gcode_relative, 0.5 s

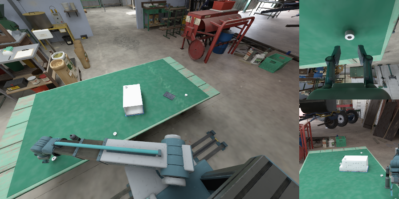R 460 654 58, 17 47 -87, -94 34 0, 44. Base. Head -28 50. Camera 23 133 806, 57 -31 -76, -47 -88 0

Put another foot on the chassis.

G91 G1 X-0.6 Y0.3 Z-14.3
